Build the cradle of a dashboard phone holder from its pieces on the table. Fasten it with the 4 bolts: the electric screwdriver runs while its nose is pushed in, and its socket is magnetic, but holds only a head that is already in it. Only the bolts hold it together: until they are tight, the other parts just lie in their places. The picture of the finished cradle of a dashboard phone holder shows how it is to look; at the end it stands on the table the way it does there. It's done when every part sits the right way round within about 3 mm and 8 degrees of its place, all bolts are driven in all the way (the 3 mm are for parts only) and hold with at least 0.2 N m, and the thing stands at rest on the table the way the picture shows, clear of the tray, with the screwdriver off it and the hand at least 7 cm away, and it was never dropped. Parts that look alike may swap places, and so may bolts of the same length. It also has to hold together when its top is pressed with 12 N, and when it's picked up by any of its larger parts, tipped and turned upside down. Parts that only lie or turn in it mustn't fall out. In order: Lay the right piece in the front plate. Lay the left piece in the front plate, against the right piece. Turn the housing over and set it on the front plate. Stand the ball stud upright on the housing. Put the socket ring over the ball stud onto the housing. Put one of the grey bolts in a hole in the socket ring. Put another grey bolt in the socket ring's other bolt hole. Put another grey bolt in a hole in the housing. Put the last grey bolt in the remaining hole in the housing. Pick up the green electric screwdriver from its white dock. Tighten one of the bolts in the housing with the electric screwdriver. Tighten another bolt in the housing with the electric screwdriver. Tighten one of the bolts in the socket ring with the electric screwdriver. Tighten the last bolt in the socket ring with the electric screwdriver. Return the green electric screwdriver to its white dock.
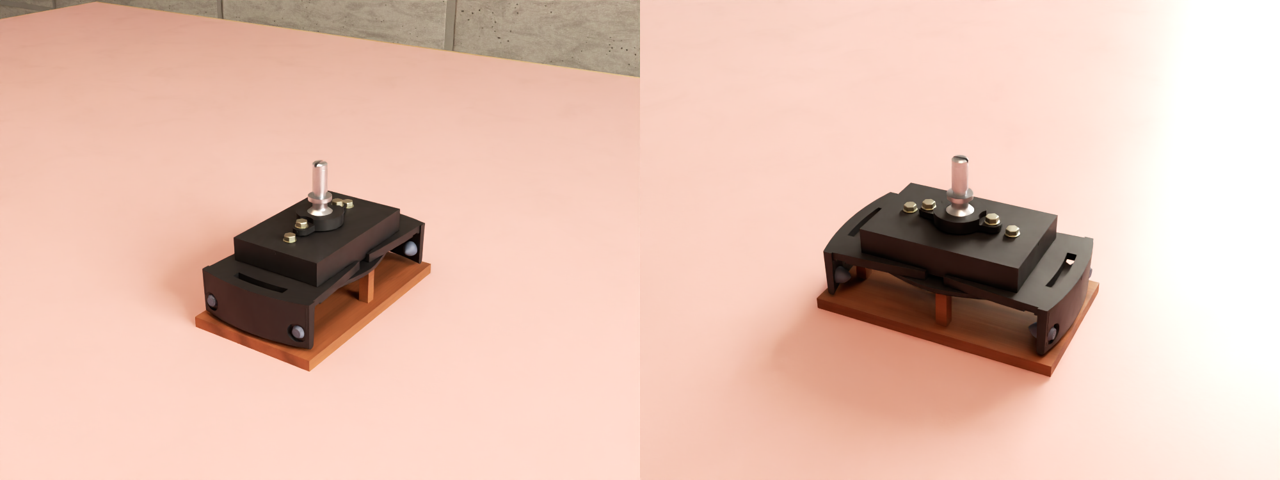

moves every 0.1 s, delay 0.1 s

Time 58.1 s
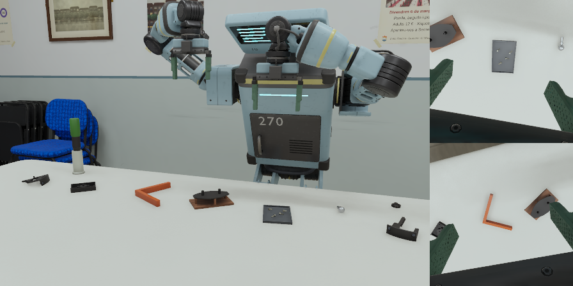C512 R483505550500600500594500467110e447466616 L546525497500600500594500467110e616500482

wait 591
B500499500
B500496500
B501491500
B502485500
B503480500
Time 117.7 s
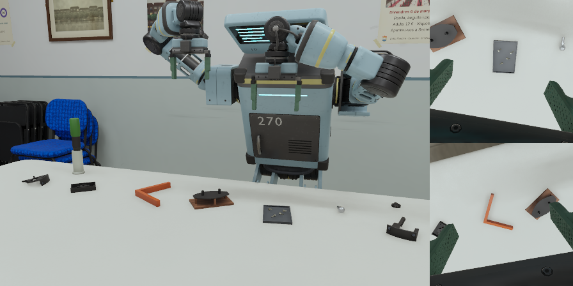C512 R480504551500600500594501467110e443466617 L544525498500600500594500467110e612500483

B503475501
B503472501
B504469500
B504466500
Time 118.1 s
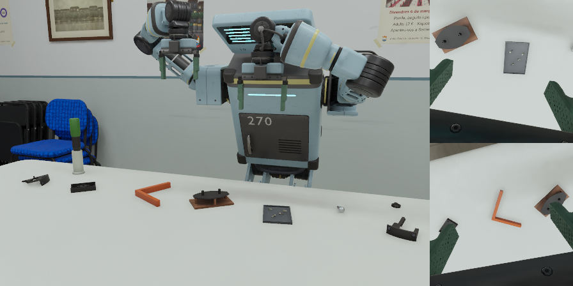C512 R469504553500600500594500467110e431466619 L533525500500600500595500467110e600500485

B504465501
B505464501
B505465500
B504466500
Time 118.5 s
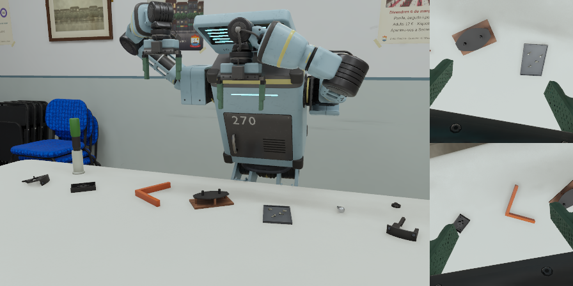C512 R453504556500600500594500467110e415466623 L517525504500600500595500467110e585500489

B504469501
B503472501
B503475500
B503479500
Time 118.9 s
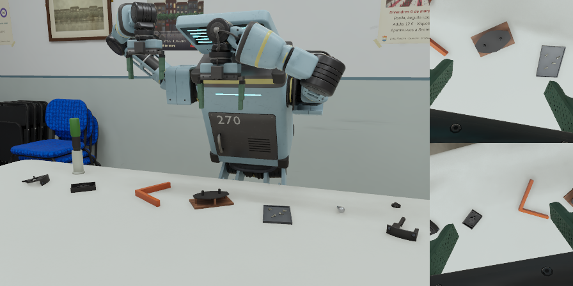C512 R440505559500600500595500467110e403466625 L504525506500600500595500468110e572500491

B502484500
B501489500
B501494500
hold
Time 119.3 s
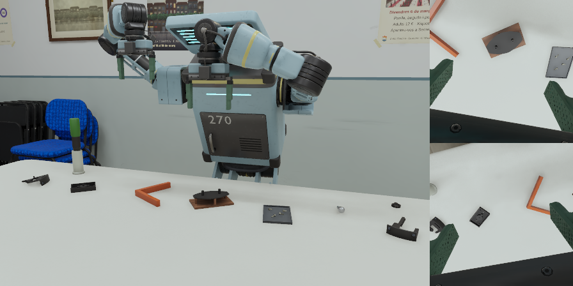C512 R434505560500600500595500467110e397466626 L497525508500600500595500468110e567500492

hold
hold
hold
hold
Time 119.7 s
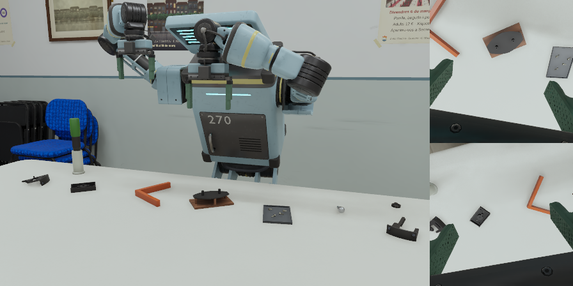C512 R434504560500600500595500467110e398466626 L498525508500600500595500468110e567500492

hold
hold
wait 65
L500500500500500500460
L503503496500499500460e507496500
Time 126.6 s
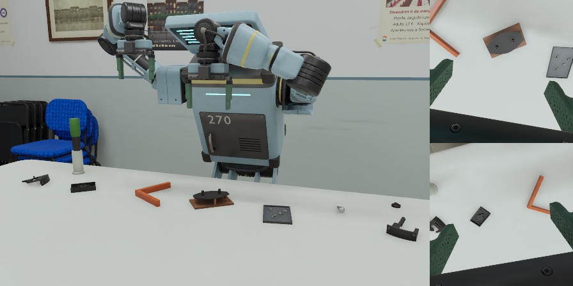C512 R434505560500600500595500467110e397466626 L498525508500600500595500468110e567500492

Re500500500 L508507491500497500460e515492499
L515511483501494499460e525488499
L521515475501491499460e533483500
L527524468501489499462e538488501
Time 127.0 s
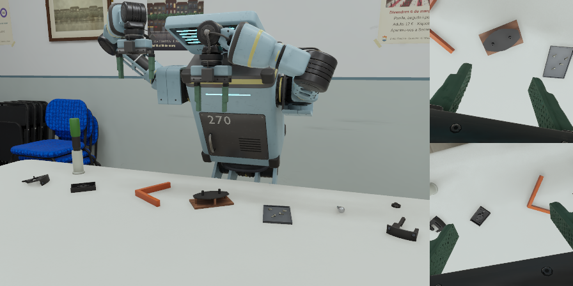C512 R434504560500600500595500467110e397465626 L502529502501600501597499474055e577495492

L530525464501488500500
L530526464501488499500e530512499
L528525464501488499500
L530524465501487499500
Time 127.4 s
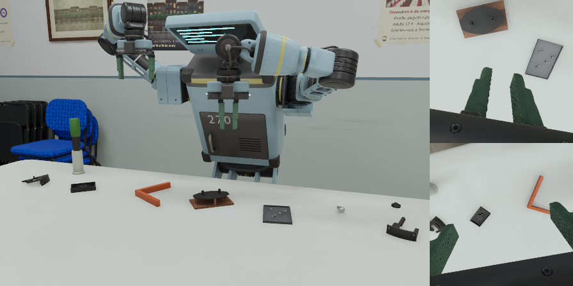C512 R434505560500600501595500467110e398467626 L515541486502600502600498492024e591499492

L534523466501487498500
L538524469501488498500e528511503
L542522471500488498500
L546517473500487498500
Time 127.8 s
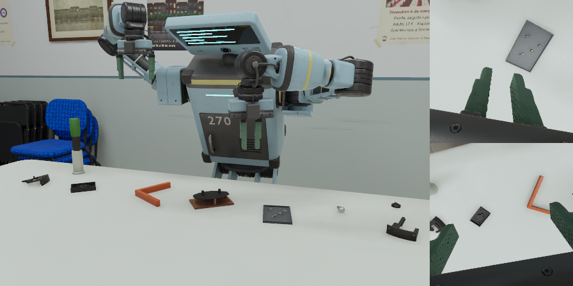C512 R434504560500600500595500467110e397465626 L531551472503600505599496511024e604504493

L548515476501487498500
L549513476500487499500
L550516476500487498500e527506511
Re501501500 L549516477501487498500
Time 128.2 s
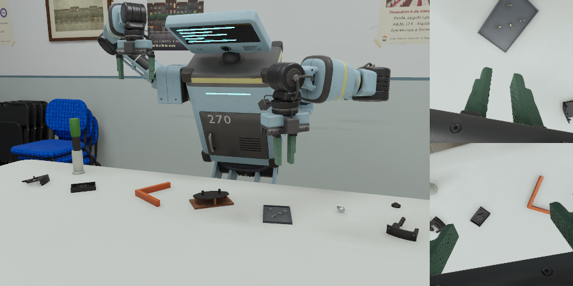C512 R434505560500600500595500467110e397464626 L552558460504600506595494531024e617508497

L547516477500488498500e520505509
L548516479500488497500
L547508479500487498500
L549510484501487498500
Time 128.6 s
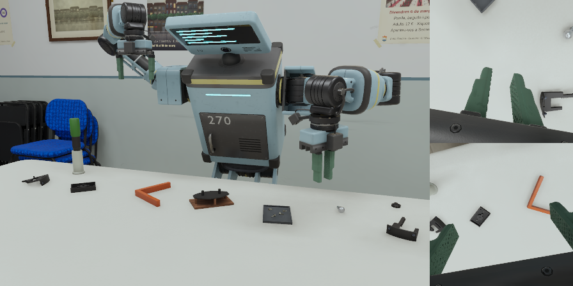C512 R434504560500600500595500467110e398466626 L573564450506599508587491549024e625511501

L550508487500488498500
L551504491500488497500e517499512
L551501494500488497500
L546504495500489498500
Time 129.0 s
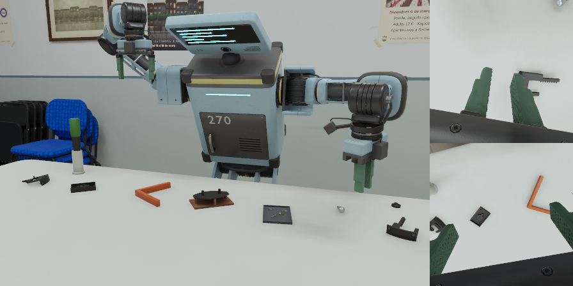C512 R434504560500600500595500467110e397465626 L596567445508599510576487564024e632512506

L539511496500491498500
L526514496500494498500
L515516498500496499500
L506513499
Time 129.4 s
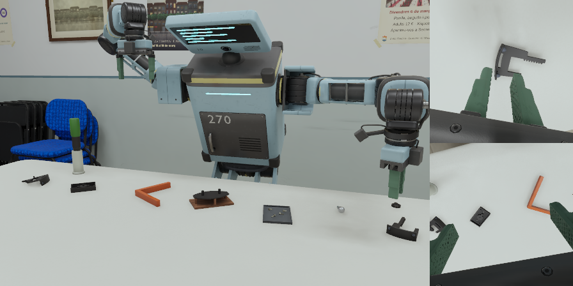C512 R434505560500600500595500467110e397465626 L611572443509599512567485573024e635514508

L502509500
L500505500
hold
L500500500
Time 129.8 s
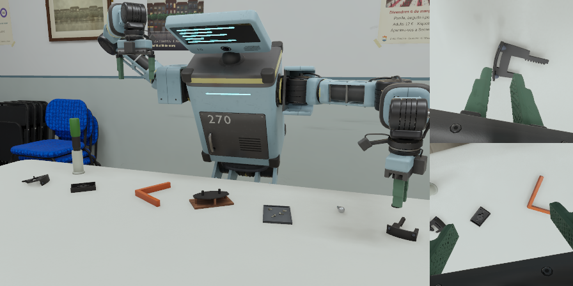C512 R434505560500600500595500467110e397465626 L612575443509599512566486574024e635515508

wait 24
L500501500
L500505499
L500512498
L502520497
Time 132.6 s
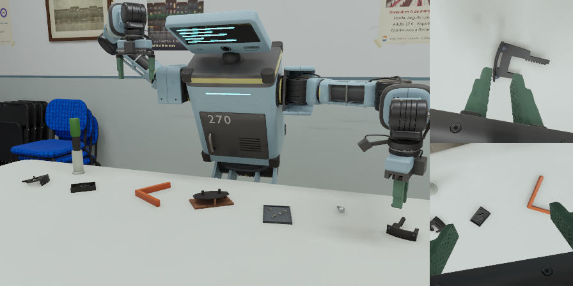C512 R434505560500600500595500467110e397465626 L612577443509599512566486574024e635516508

L503524496
L503525497e495506496
L503523498
L503520500500500500500
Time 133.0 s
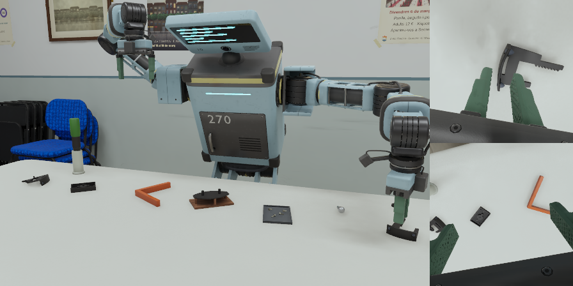C512 R434504560500600500595500467110e397465626 L613587442509599512566485574024e633519507

L502517501
L501512501
L501506501
hold
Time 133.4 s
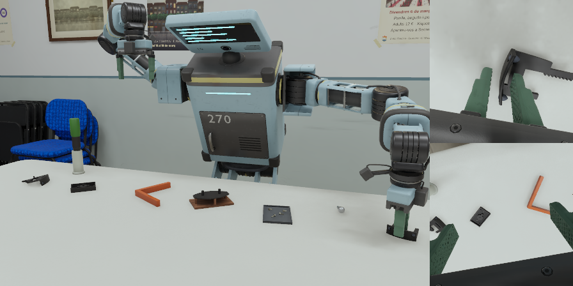C512 R434505560500600500595500467110e397465626 L614594442509599512566485573024e632521506

hold
hold
L500500500
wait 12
L500500500500500500476
hold
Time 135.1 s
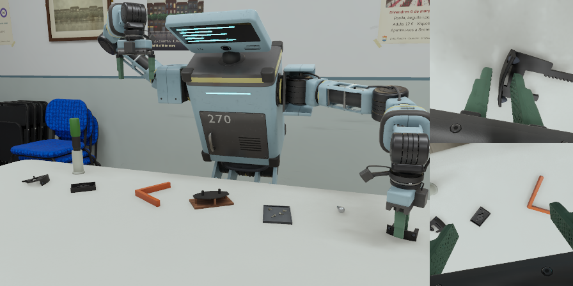C512 R434505560500600500595500467110e397465626 L614594442509599512566485574011e632521507

hold
hold
hold
hold
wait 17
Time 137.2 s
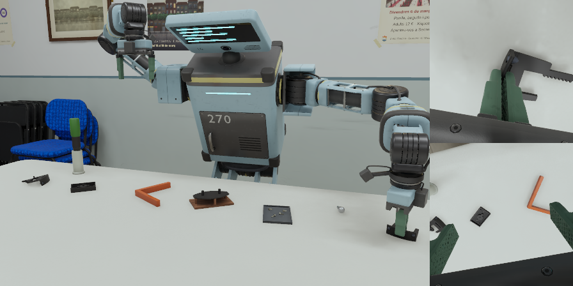C512 R434505560500600500595500467110e397465626 L614594442509599512566485573004e632521506

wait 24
R499500500
R497501500499501499500
R495503499498502498500
R491505499498504497500e496510507
R488506499497505496500
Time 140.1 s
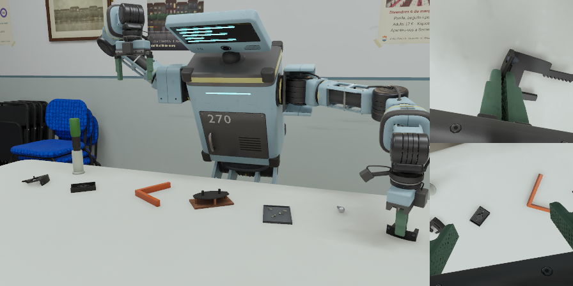C512 R431506560503600498593497464110e396468628 L614594442509599512566485573004e632522506

R486508499496505495500e493517513
R484511498496506493500e492519514
R483514497495506492500e490524514
R483517496494506492500e489528513
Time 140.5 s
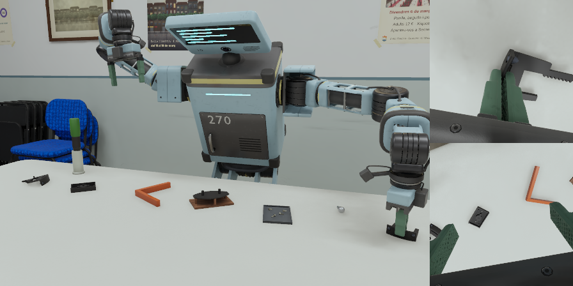C512 R424511559513599491589485457110e392477634 L614594442509599512566485574004e633522507

R485520495494506491500e488532512
R487522493495506490500e488535509
R489525491495505489500e489537506 Le499497499
R493528488495504489500e489540503
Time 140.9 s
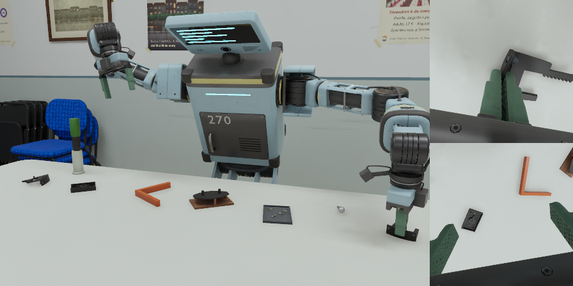C512 R418520556527594481581467451110e387493638 L614594442509599512566485573004e633521506

R499529486495502489500e490541498
R504529484495501489500e491541494
R509528481495500489500e493540490
R515528479495498490500e494539484
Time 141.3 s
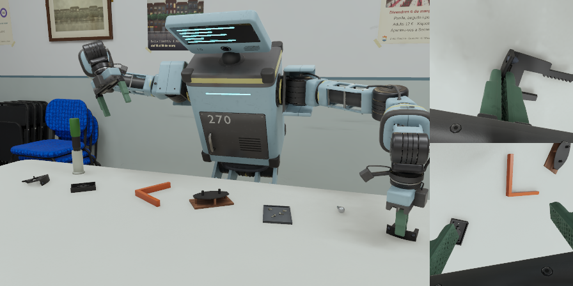C512 R420533549542587473573450453110e383511635 L614594442509599512566486574004e632521506

R520527479496496490500e496538481
R524523478496495491500e497532478
R528522479497495493500e498529475
R530518480497494494500e500526474
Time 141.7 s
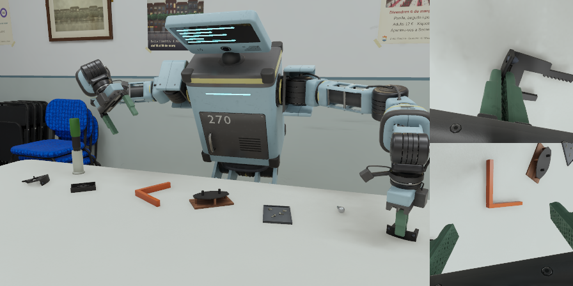C512 R430544539555579472568438461110e381526625 L614594442509599512566485573004e633522506

R531515481497494494500e502521475
R530514484497494495500e502518476
R528512487498494497500e502515477
R525508490498494498500
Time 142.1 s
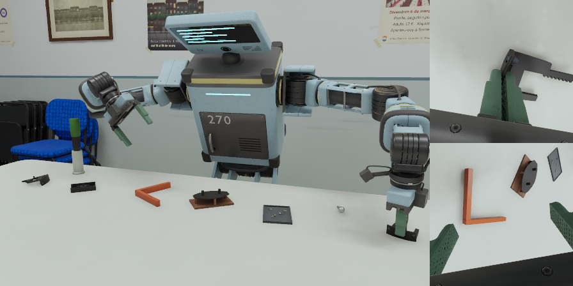C512 R444551532563573475567432471110e382535614 L614594442509599512566485573004e632521506

R522505492498495498500e503508484
R518505494499496498500
R513503495499498499500e501503491
R507502497499499499500
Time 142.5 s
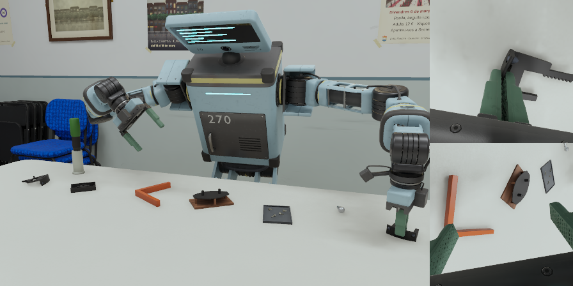C512 R452553529566571478567430476110e383538607 L614594442509599512566485573004e632521506

R503500499
hold
hold
hold
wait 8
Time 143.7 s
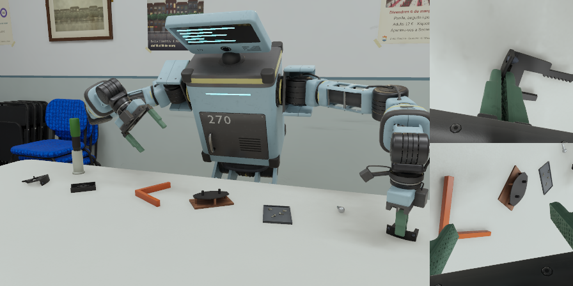C512 R452553529567571477567429477110e383538607 L614594442509599512566485573004e633521506

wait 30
R500501500500500500475
R501500500501501499500 L500499500
R504498498502502498500 L500496500
R508497495505505495500 L500489500
R512496493508508492500 L499482500
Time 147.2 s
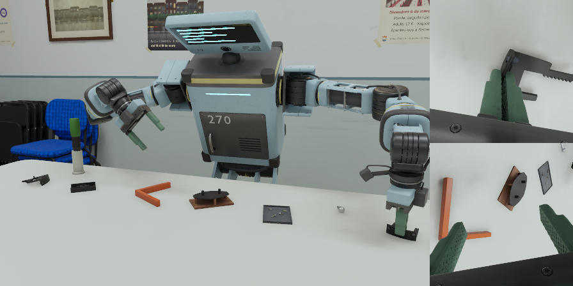C512 R454552528568570477564428474085e384539606 L614593442509599512566485574004e633520507

R515495491511511490500 L498477501501502501500
R518495490513512488500 L495475502502506503500
R519495489514512487500 L489478506503513507500
R520495488515512487500 L481482511504521511500
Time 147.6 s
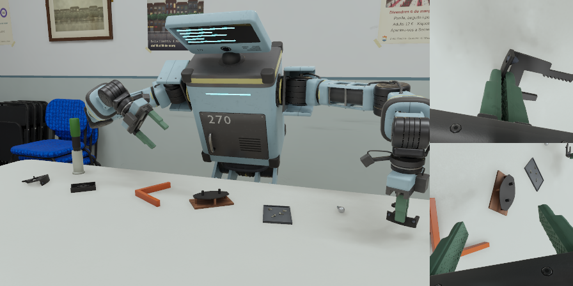C512 R461550524575562477546426451085e386542600 L612582443506599513572487568004e635517508

R520495488515512487500 L475486514504527514500
R520494488516511487500 L471488515503532517500
R519494487516510488500 L469489516502534519500e504498504
R519494487516510488500 L468490517501533520500
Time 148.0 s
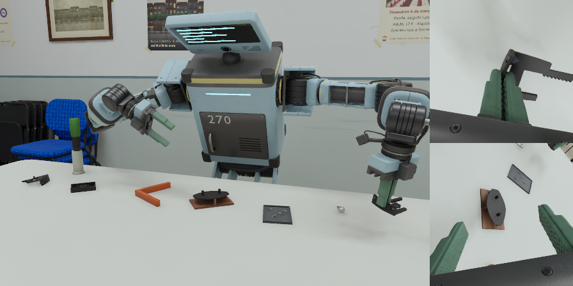C512 R470548518583551477521434428085e389546593 L601576449490598519595504530004e637517509

R519494488517510488500 L467489517499533521500
R520495488518509488500e506504485 L468488518497533521500
R520495487518509488500 L469487518495532522500
R519495488518508488500 L469489518493531522500
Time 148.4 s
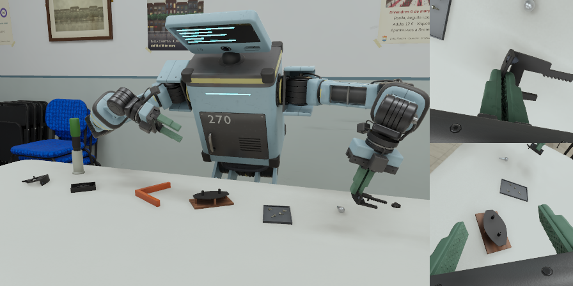C512 R478545513588542477499455411085e392548586 L586571457471592526592534480004e638518511

R518494488518507488500 L469488517491531523500e504501503
R517494488518507489500 L469487517490530523500
R516494488518507490500 L470485515489528523500
R517494489518506490500 L471486514488527524500
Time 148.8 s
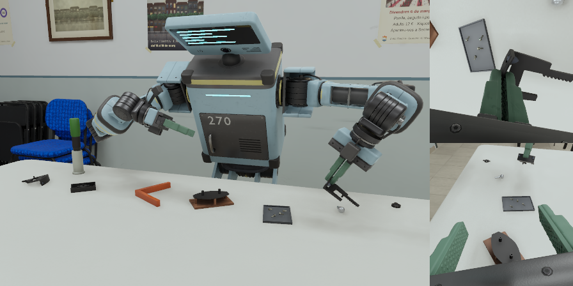C512 R486543507592532478483483403085e396551579 L572566465454583531556554438004e640519512

R518495489519506489500 L471488514486526524500
R517495489519506489500e509500489 L470488514484525525500
R516495490519506489500 L470487514483524525500
R516496490520505490500 L470487515481523526500
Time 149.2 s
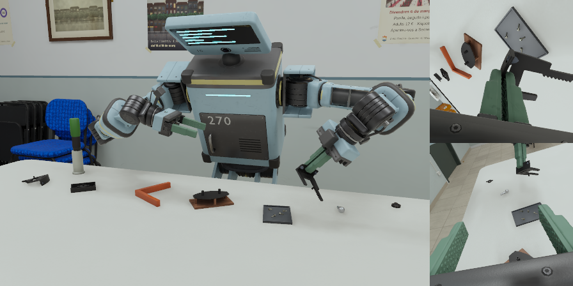C512 R495540502595522477473519406085e400551574 L558559472437569536499546411004e640522513

R517497490519504491500 L469488516480522526500
R518496489517504491500 L469486516479520526500
R517498491513503493500 L470486517478519526500
R516500493508502496500 L471487517477517527500
